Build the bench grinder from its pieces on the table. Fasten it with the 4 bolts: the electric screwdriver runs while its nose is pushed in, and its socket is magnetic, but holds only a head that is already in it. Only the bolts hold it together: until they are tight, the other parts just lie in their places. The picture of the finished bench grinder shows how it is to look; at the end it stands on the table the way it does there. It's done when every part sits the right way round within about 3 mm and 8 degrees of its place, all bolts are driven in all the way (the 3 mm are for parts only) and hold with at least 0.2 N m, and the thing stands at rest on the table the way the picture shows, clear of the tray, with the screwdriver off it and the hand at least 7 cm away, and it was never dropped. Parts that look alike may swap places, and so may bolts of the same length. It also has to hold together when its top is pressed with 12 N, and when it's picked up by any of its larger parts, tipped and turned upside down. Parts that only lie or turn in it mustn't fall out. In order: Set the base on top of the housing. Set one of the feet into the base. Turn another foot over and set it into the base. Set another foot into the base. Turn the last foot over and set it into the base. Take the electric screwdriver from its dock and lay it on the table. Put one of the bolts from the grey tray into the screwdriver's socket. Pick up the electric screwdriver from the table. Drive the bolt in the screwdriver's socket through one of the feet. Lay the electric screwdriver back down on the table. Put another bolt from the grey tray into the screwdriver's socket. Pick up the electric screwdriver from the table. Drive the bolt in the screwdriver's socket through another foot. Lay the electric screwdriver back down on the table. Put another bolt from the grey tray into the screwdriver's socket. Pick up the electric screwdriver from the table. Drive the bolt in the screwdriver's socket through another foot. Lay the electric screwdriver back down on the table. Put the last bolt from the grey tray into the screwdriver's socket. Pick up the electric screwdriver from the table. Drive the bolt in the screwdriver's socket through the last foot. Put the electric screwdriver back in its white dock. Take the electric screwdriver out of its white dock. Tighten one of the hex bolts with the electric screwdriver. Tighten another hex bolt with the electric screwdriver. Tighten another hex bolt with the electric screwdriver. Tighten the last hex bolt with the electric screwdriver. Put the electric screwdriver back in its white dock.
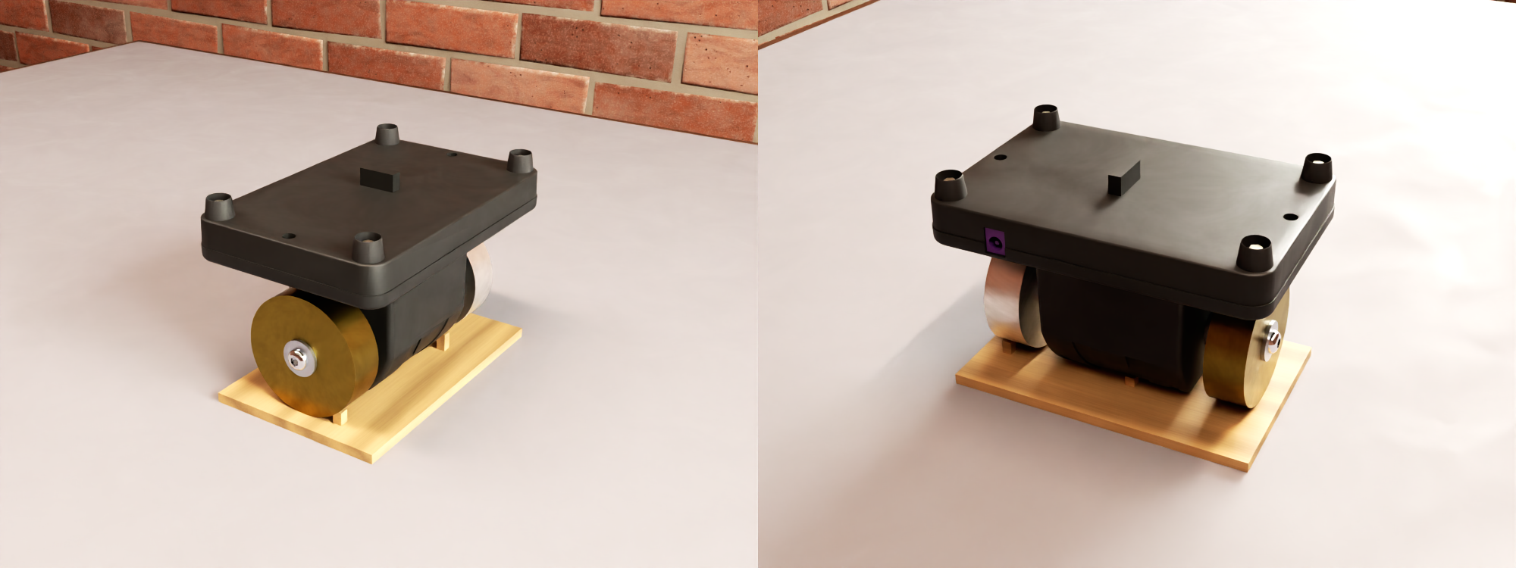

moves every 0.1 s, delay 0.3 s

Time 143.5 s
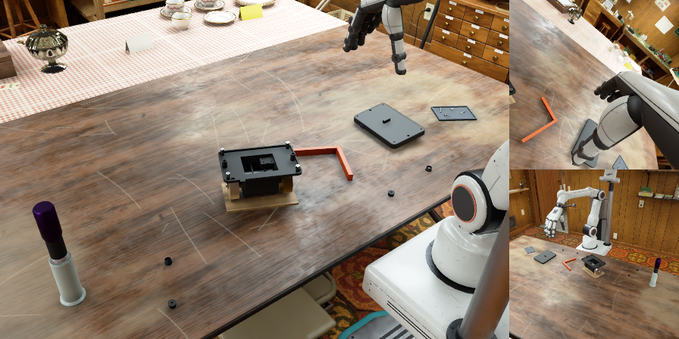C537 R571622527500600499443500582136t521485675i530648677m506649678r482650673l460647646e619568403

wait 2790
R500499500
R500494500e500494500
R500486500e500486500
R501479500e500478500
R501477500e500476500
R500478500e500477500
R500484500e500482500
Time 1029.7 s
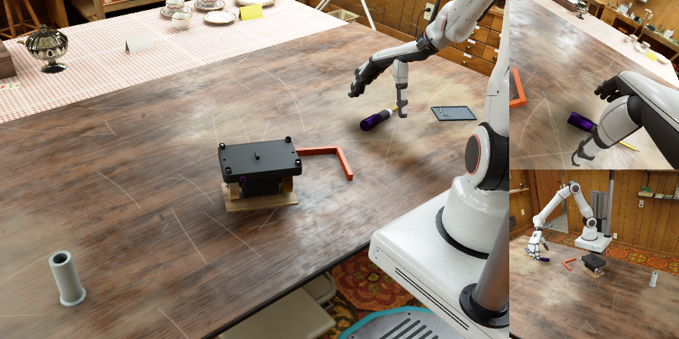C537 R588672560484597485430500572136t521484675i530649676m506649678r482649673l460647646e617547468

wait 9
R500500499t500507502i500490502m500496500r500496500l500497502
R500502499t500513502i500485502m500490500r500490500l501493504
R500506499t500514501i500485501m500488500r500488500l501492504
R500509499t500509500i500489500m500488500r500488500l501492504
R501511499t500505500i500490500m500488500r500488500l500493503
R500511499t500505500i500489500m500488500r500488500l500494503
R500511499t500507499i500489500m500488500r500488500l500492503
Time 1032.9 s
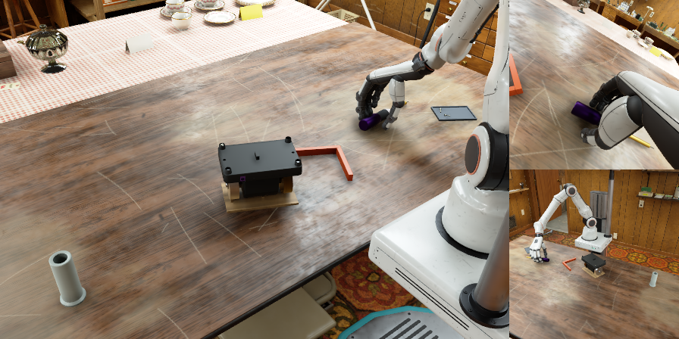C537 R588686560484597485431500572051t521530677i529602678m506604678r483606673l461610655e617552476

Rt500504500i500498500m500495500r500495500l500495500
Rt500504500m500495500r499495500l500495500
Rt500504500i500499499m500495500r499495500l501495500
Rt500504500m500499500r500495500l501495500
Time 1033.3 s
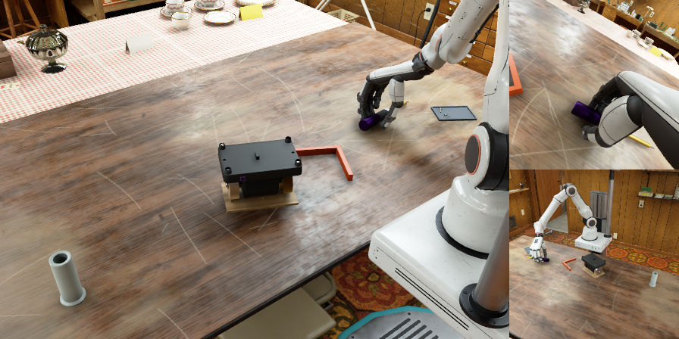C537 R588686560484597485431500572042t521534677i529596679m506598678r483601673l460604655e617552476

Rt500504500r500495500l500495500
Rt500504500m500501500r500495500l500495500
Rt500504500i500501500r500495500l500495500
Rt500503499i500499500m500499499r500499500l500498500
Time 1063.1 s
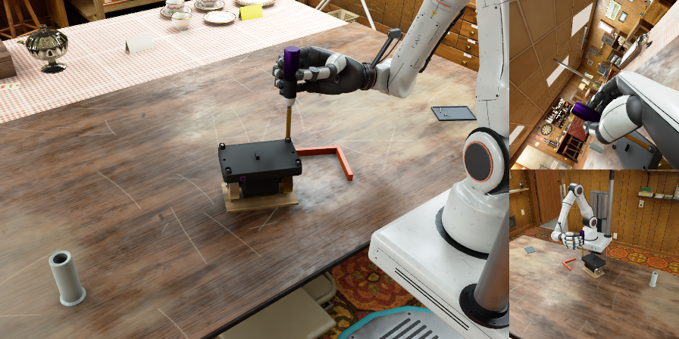C537 R521618498437482425424497565028t522544676i530594677m506592677r482590673l461592655e602549471

hold
hold
hold
hold
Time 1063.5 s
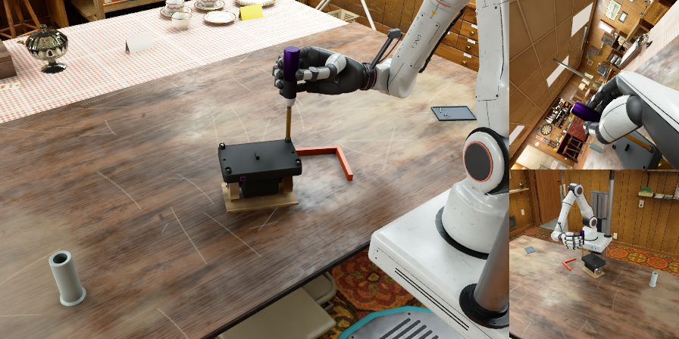C537 R521618498437482425424497565028t522544676i530594677m506592677r482590673l461592655e602549471

hold
hold
hold
hold
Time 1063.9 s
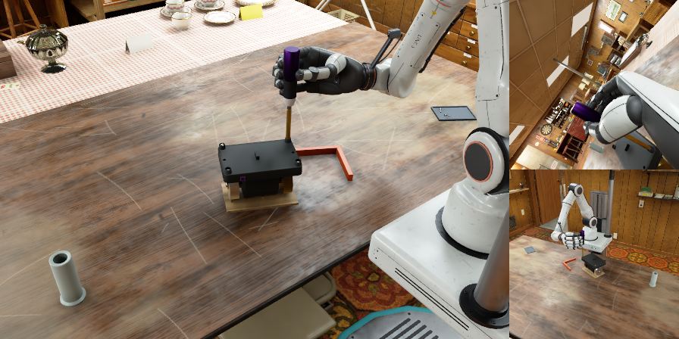C537 R521618498437482425424497565028t522544676i530594677m506592677r482590673l461592655e602549471

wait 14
Rt499531489
hold
hold
hold
hold
hold
hold
hold
hold
hold
hold
R501499499
R501496499
R501494499
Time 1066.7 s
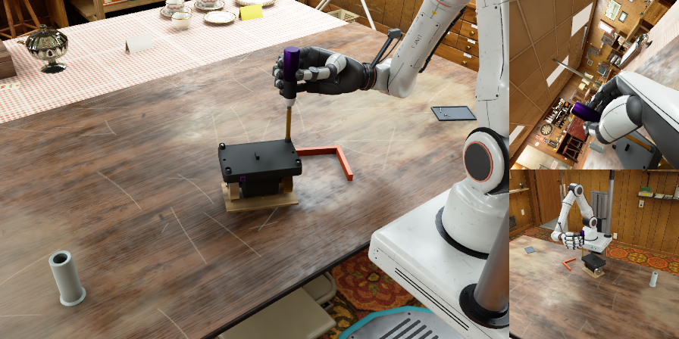C537 R521618498437482425424497565028t522544676i530593677m506592677r482590673l461592655e602549471

R500490499i499481494
R500486499
R501487499t501531489
R501489500
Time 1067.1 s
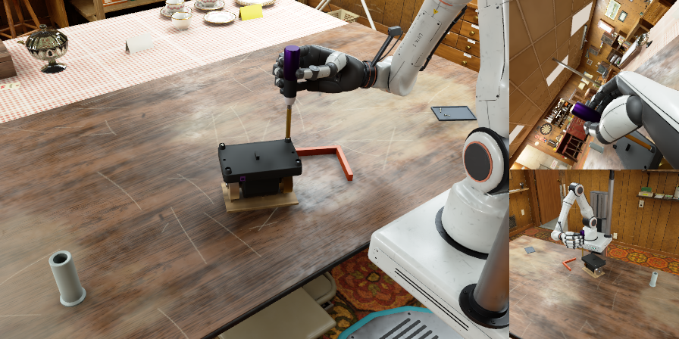C537 R521616498437483424424497565028t521544676i530593677m506592677r482590673l461592655e602548468

R501492500
hold
hold
hold
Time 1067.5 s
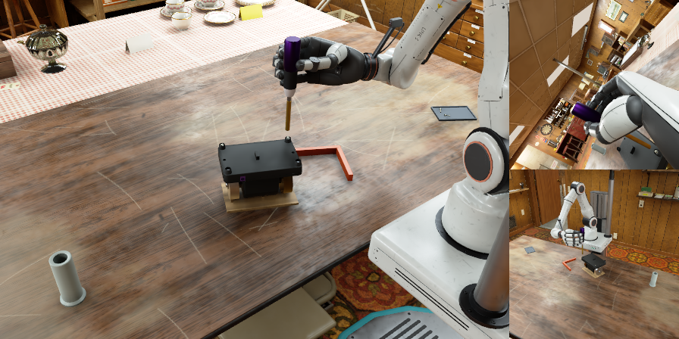C537 R521612498437483424424497564028t521544676i530593677m506592677r482590673l461592655e603546465

hold
hold
hold
Rt502531489
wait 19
Rt503531489
hold
hold
Rt502531489
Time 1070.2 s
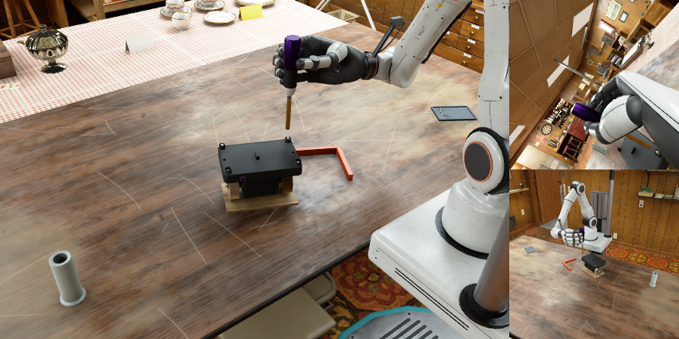C537 R521612498437483424424497564028t521544676i530593677m506592677r482590673l461592655e603546465

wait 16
Rt503531489
hold
hold
hold
hold
hold
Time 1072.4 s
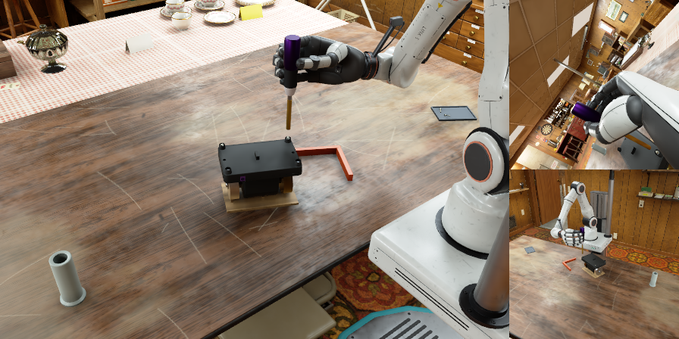C537 R521612498437483424424497564028t522544676i530593677m506592677r482590673l461592655e603546465

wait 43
Rt502531489
hold
hold
hold
hold
hold
hold
hold
hold
hold
hold
hold
hold
hold
hold
hold
hold
hold
hold
hold
hold
hold
hold
hold
hold
hold
hold
hold
hold
hold
hold
hold
hold
hold
hold
hold
hold
hold
hold
Rt503531489
hold
hold
R501498500i499480494
R502496500500501500500
R505496502502502499500
R509498505504503497500
R513502510507504496500
R518508514509506494500
R522513517511507492500
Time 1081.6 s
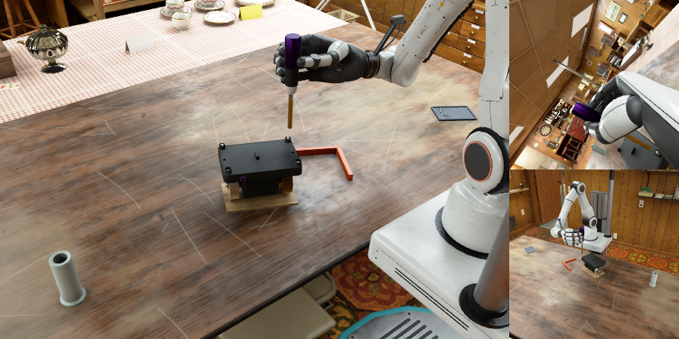C537 R522611499436484425425497566028t522544676i529593677m506592677r482590673l461592655e604546463

R524516519512507491500t502531489
R525518520513506490500
R525519520513505489500
R525519520513505489500
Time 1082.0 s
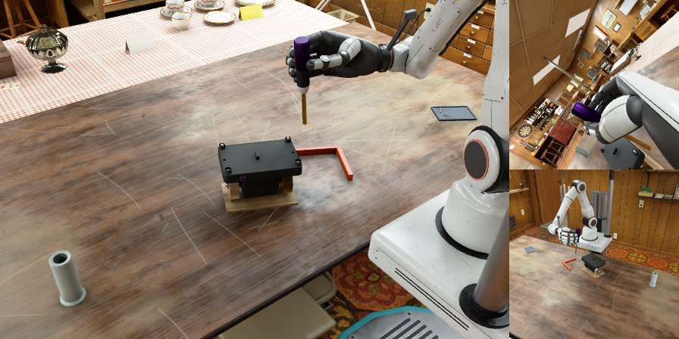C537 R529616505429500430430495571028t522544676i529593677m506592677r482590673l461592655e608544460

R525519521513505488500
R525520521513504488500
R524520522513503488500
R524521522513502487500
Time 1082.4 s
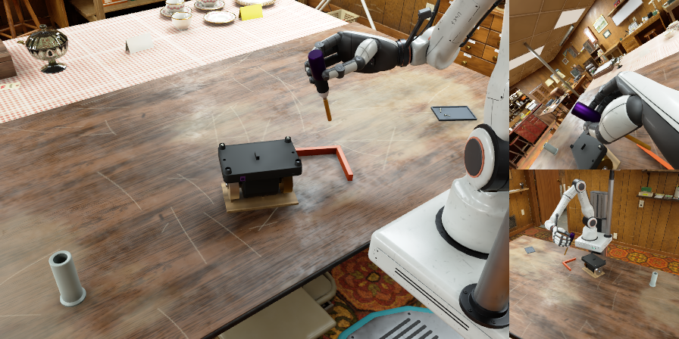C537 R540626515424524439436492576028t522544676i529593677m506592677r482590673l461592655e612544458

R524521521512502486500
R524521522512502486500
R524521522512501486500
R525522523512500485500
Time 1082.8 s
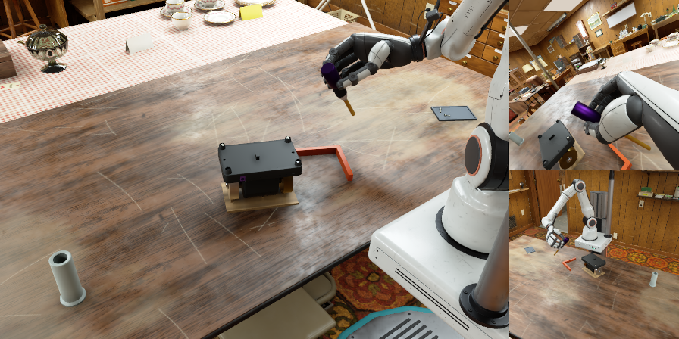C537 R551637525428548450438490578028t522544676i529593677m506592677r482590673l461592655e614543458

R524522523512499485500
R524523523512499485500
R524524523511499485500
R524524523510498485500
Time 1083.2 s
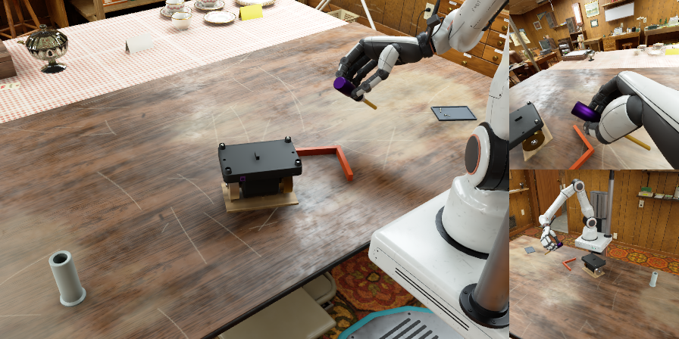C537 R564650537442572462437490577028t522544676i529593677m506592677r482590673l461592655e616544460

R525524524510497485500
R524524523510497486500
R522524522509497487500
R519524519508498488500
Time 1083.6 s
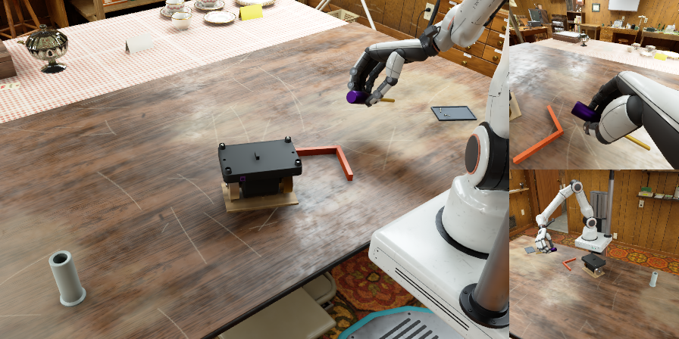C537 R574661547458586471433493574028t522544676i529593677m506592677r482590673l461592655e617546463

R515523514506498490500
R510521509505498493500
R504519505
R501514501502500498500
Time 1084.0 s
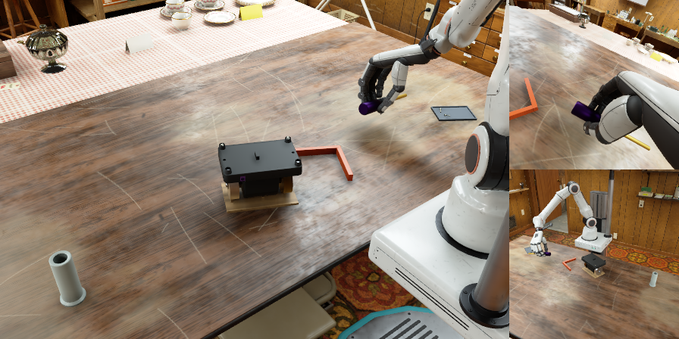C537 R586673557477595480429498571028t522544676i529593677m506592677r482590673l461592655e618548470

R500508499
R500504499
hold
hold
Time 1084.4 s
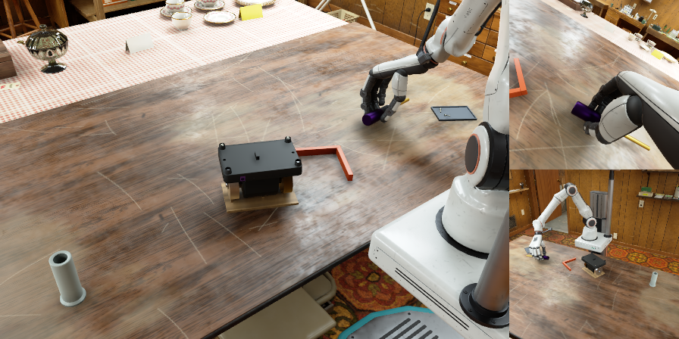C537 R589682560484597484428500570028t522544676i529593677m506592677r482590673l461592655e618551475

hold
hold
hold
hold
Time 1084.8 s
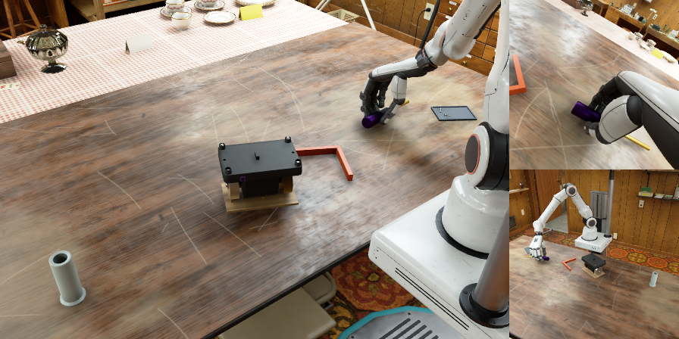C537 R589683560484597484428499570028t522544676i529593677m506592677r482590673l461592655e618552476

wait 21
Rt501531490
hold
hold
Rt501531489
R500499499501499499500
R500501499
R500502499501499500500
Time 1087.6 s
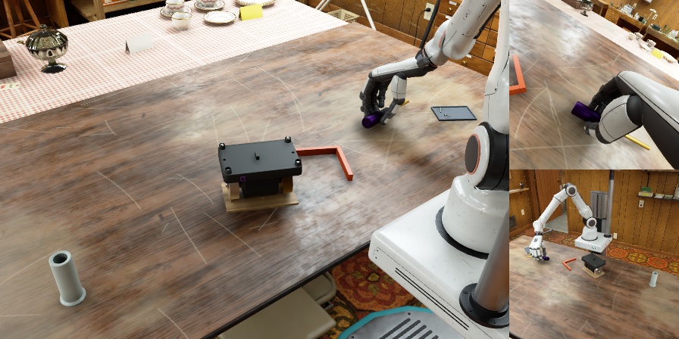C537 R589683560484597484428499570028t521543677i529593677m506592677r482590673l461592655e618551475

R500503499501499500500
R500502500
R500502500
R500501500
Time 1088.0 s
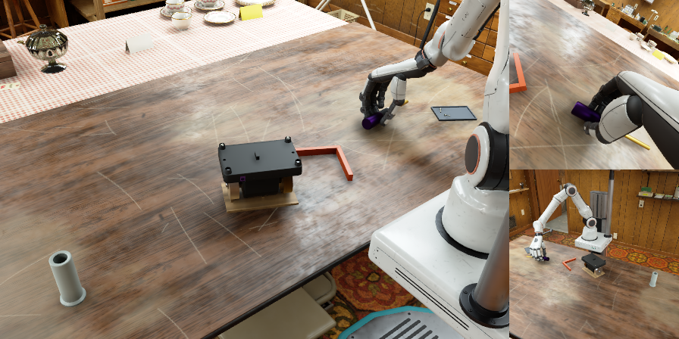C537 R589684560485598485427499569028t521543677i529593677m506592677r482590673l461592655e618552476

R501501499
R500498499
hold
hold
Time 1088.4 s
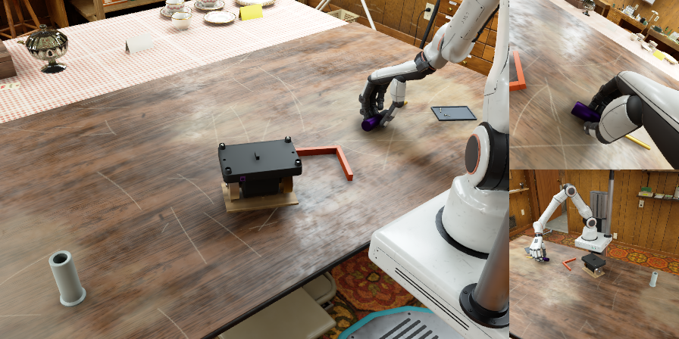C537 R589686560485598485427499568028t521544677i529593677m506592677r482590673l461592655e618552477

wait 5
R501499499t501522493i500486496m501494498r500497499
Rt500507498i500496499m500498499r500499500
Rt500499500i500501500m500501500r500501500l500501500
Rt500499500i500501500m500501500r500502500l500502500
Rt500499500i500502500m500502500r500502500l500503500
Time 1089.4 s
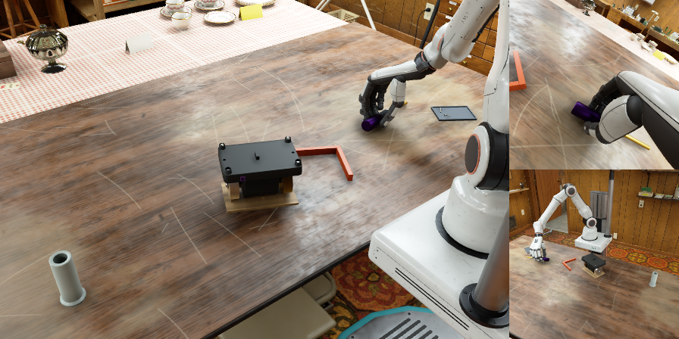C537 R589686560485598485427499568028t521543677i529593677m506592677r482590673l461592655e618552477

Rt500498500i500502500m500502500r500502500l500503500
Rt500492500i500506500m500506500r500508500l500508500
Rt500489500i500510500m500509500r500511500l500512500
Rl500509500
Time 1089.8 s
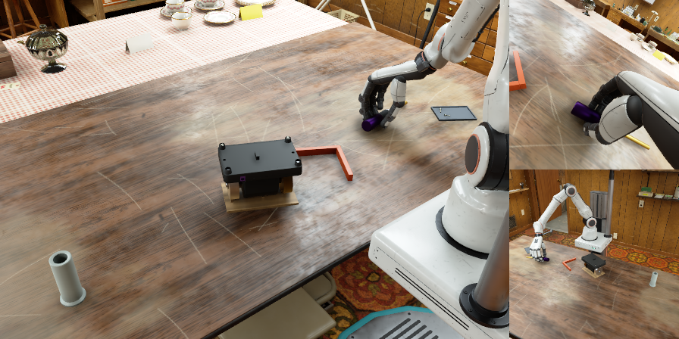C537 R589685560485598485427499568033t522541677i530596678m506595678r482592673l461595655e618552477

Ri500503500m500503500
Ri500498500
hold
hold
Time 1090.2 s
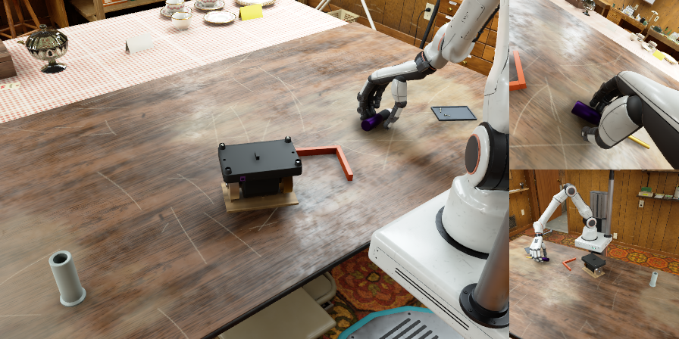C537 R589685560485598485427499568053t521530677i530606678m506604678r482603673l461606655e618552477

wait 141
R500498499
R500495499
R500490499
R500484499
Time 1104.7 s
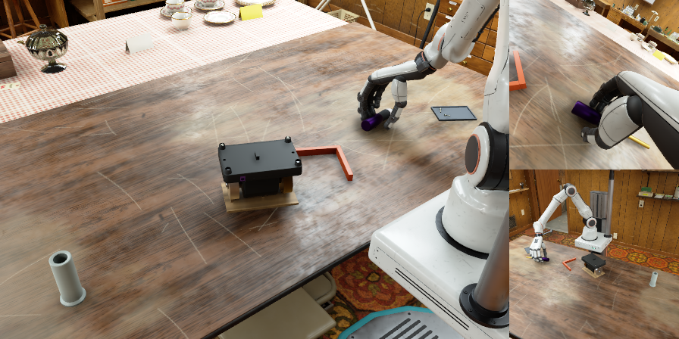C537 R589685560485598485427499568052t521530677i530603678m506603678r482604673l461606655e618552477

R500480499
R500479499
R500481500
R500486500
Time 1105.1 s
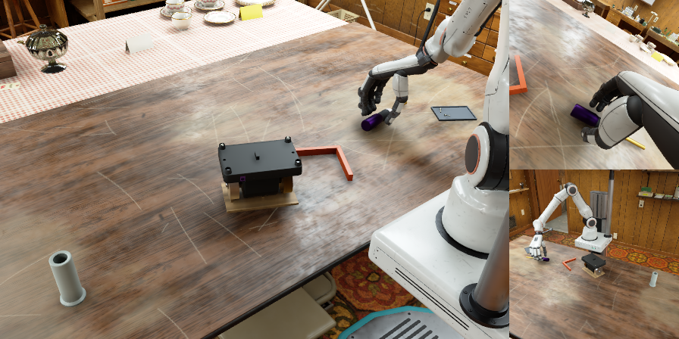C537 R589680560485598485427499568052t521530677i530603678m506603678r482604673l461606655e618551474

R500492499
hold
hold
hold
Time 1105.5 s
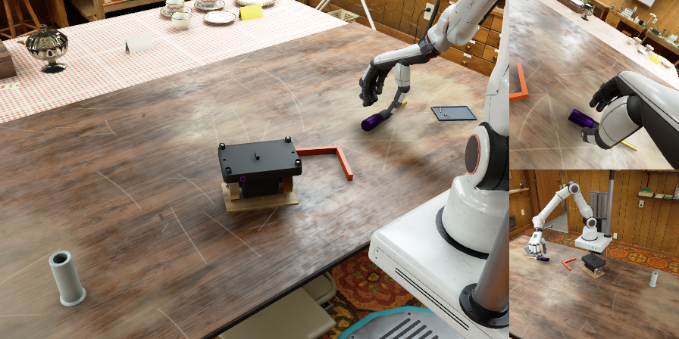C537 R589673560485598485427499568052t521530677i530603678m506603678r482604673l461606655e617548469

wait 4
Rt500498500i500504501m500497499
Rt500486502i498516503m500481488r501488495l501496499
Rt500472502i495532502m502462462r502463473l505474491
Rt500468500i493532499m503464447r504454444l509455469
Rt500470496i494526495m503484451r503472436l508457440
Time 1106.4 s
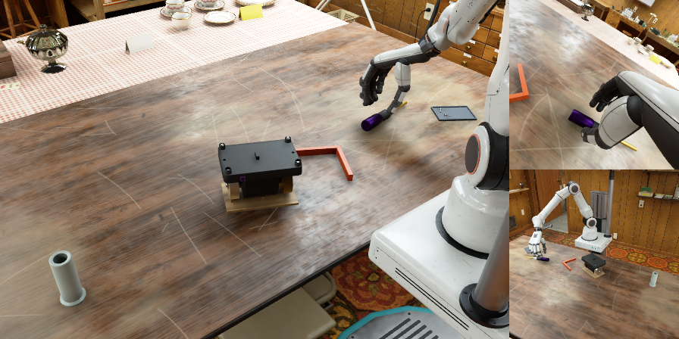C537 R589673560485598485427499568053t521529677i530604678m506603678r482604673l461606655e617548469

Rm501499471r502492459l504481446
Rm500500485r500500484l500497467
Rl500501490
Rt500499500r500501494l500500496
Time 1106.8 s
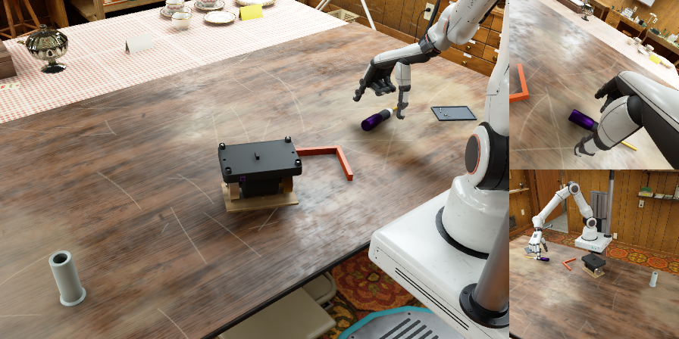C537 R589673560485598485427499568092t521490676i522645677m509562615r486556606l471554605e617548469

Rm500500499
hold
hold
Rl501500500
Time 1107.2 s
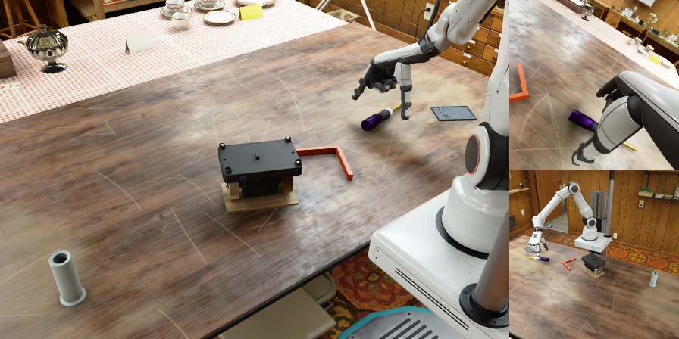C537 R589673560485598485427499568098t521485675i521646677m509562606r486556598l470555586e617548469

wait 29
Rt500503501i500499500
R501499501499501500500t500511501i500493501
R502499503497502501500t500516502i500489501
R504500507495504502500t500513500i500493499
R507500510492506503500t500511500i500495498
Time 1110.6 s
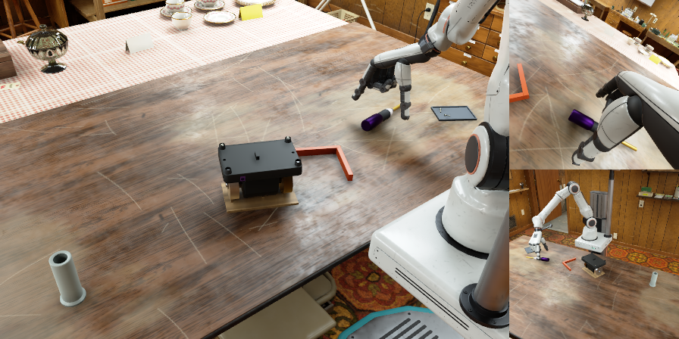C537 R589673560485598485427499568095t521486676i521643678m509562606r486557594l470555585e617548469

R509501513489509503500t500511500i500493499
R510501516488511503500t500512500i500489500
R510501518487511503500t500511500i500487500
R511501518486511502500t500509500i500488500
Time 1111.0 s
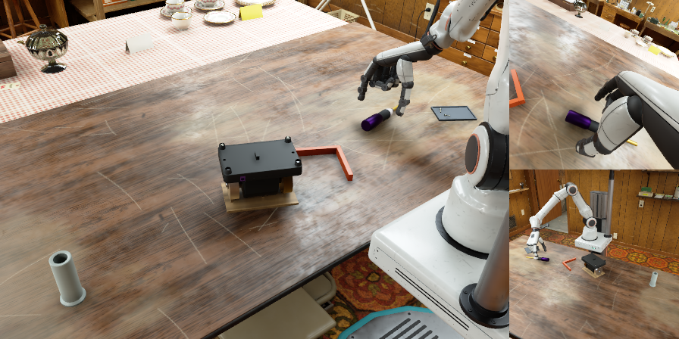C537 R592673564479594474434506575068t521506677i522630678m509562606r486557594l470555585e619552476

R512502517486511502500t500508495i500488492
R512501517487512501500t500509489i500488485
R511501516488512500500t501508486i502488481
R510501516488512500500t500504490i502490487
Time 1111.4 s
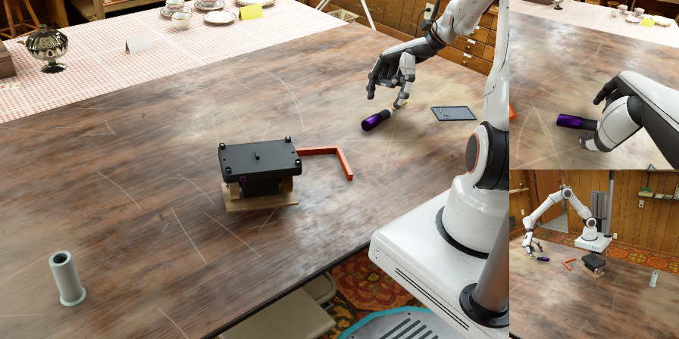C537 R596674571469586459447520582045t521520676i522612676m509562606r486557594l470555585e623559486

R511501516487512499500t501504490i502490494
R511501516487512498500t501509492i501491499
R510501515488513498500t502512494i501495500
R510501514489513497500t501510498i500495500
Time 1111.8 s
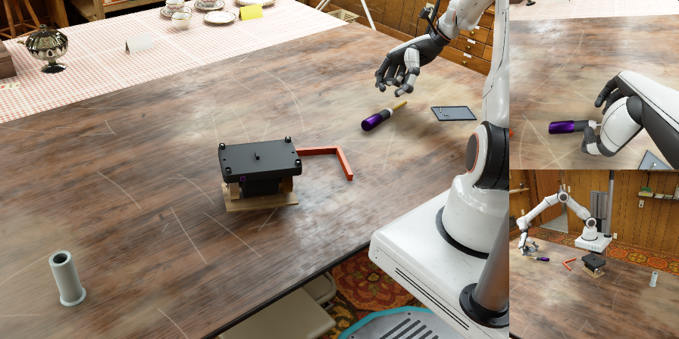C537 R600674577461577450461536585030t522528662i524598657m509562606r486557594l470555585e625565492

R510501513489513497500i500497500
R510501510488513497500
R510501506488513496500
R509500504489513496500t500502500
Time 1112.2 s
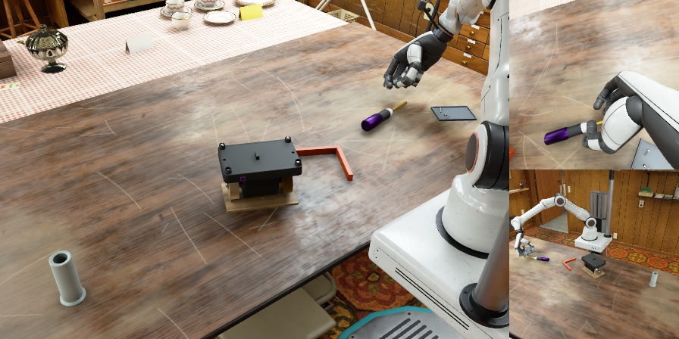C537 R605674585452567444481555581013t524541655i525590657m509562605r486557594l470555585e627574500

R509500502489512496500
R510500501488513496500t500499500
R509500501489513495500t501503498i501493497m500500498r500500498l500500499
R509501500489512495500t502511495i503486494m500500496r500500496l500500496
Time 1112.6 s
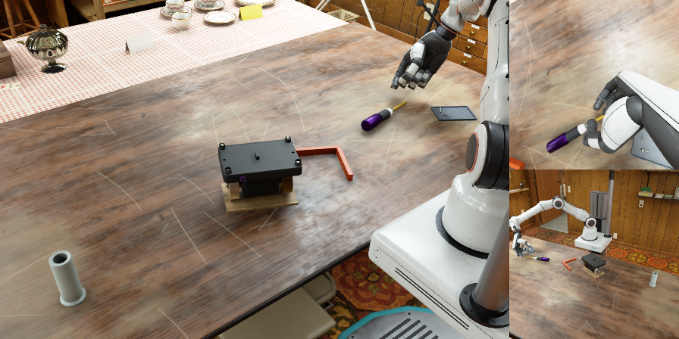C537 R608675587444560443498568573011t524543655i525590657m509562605r486557594l470555585e628578503

R509501499489513494500t503519491i504480490m500500495r500500496l501500496
R509500500490513494500t502518493i503484492m500500495r500500496l501501496
R509499500490513494500t501512496i502489496m500500495r500500496l501501496
R509500499490513494500t500511497i501491498m500500496r500500496
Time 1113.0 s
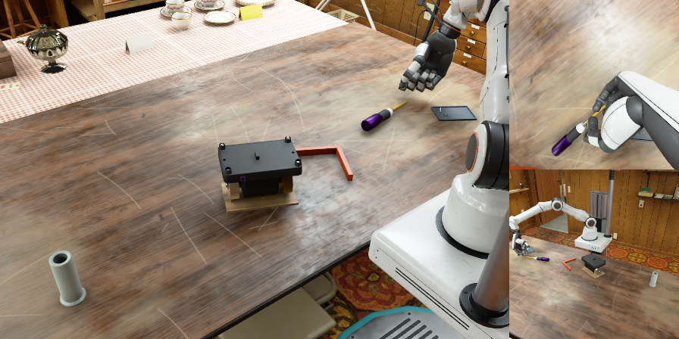C537 R613675588436553445519581556000t526554650i528575651m509562601r486557591l470556581e630583505

R508499499490513494500t501512496i501489497m500500496r500501496l500501497
R508499499490513493500t499495504i498508505m500500509r499501505l500499506
R508500500491513493500i498508504r499501506
R508500499491514493500i498507503
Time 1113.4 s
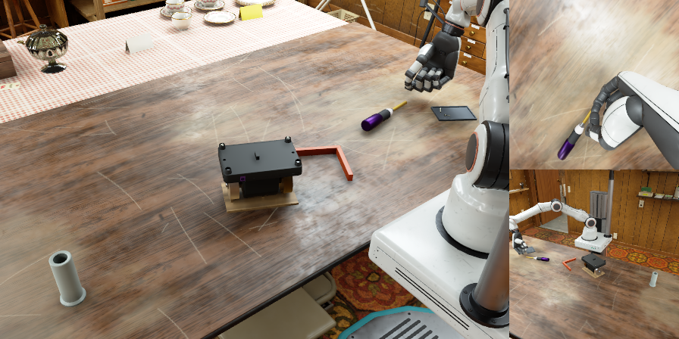C537 R616675589429551452537586536000t525557651i528573652m509562595r486557586l470557577e630585506

R508499499491514493500r500500503l500500502
R507499499492513492500
R506499499492513492500
R507498499492514492500
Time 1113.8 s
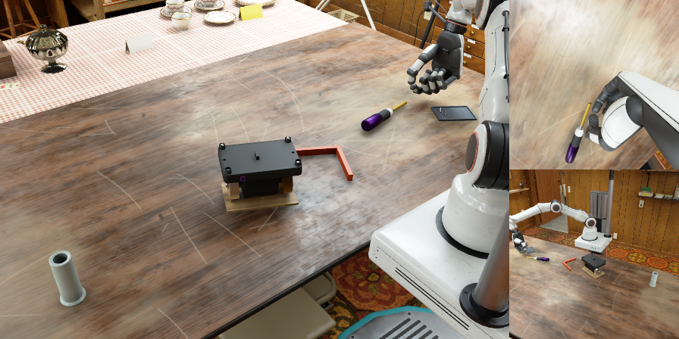C537 R620675589425553461552584514000t525553654i526581656m509562605r486557592l470556584e631587508

R507499499492513492500
R506499499493513492500
R506499499493513491500
R506497499493513491500
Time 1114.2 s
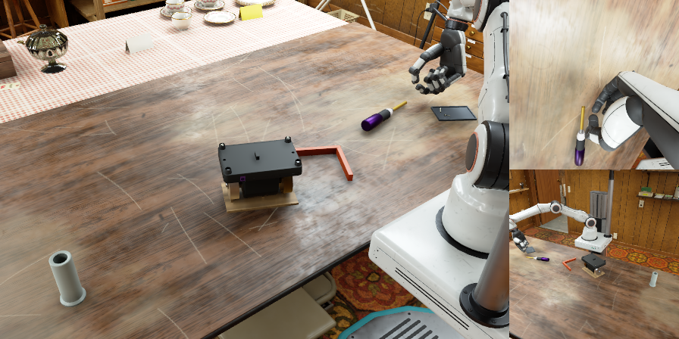C537 R623676590424558470563577491000t525553654i526581656m509562605r486557593l469556584e630589508

R506498499494514491500
R506499498494514491500
R505499496494513491500
R505499495493513490500
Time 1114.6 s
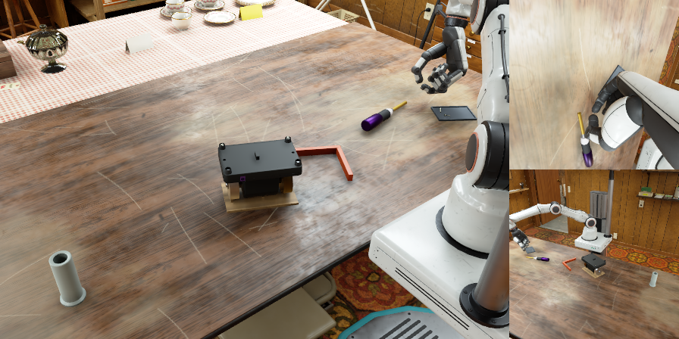C537 R627676591427566481568566469000t525553654i526581656m509562605r486557593l469556584e629590509

R506498493493514490500
R506498491493514490500
R506498490494513490500
R505498490494513490500
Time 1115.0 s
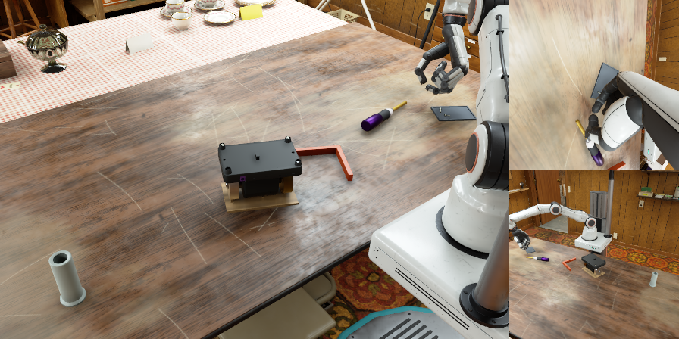C537 R629676590434574488569553451000t525553654i526581656m509562605r486557593l469556584e628591510

R505498490494513490500
R504498490494513490500
R504498490494513489500
R505499491494513489500
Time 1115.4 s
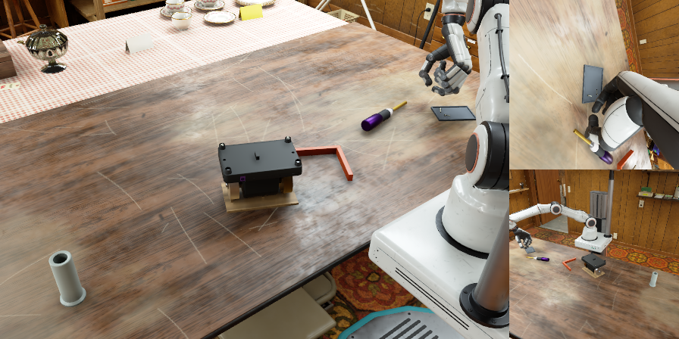C537 R632676587444582494563538432000t525553654i526581656m509562605r486557593l469556584e627589509

R505499491494512489500
R505499490495513488500
R504499491495513488500
R504499491495512488500
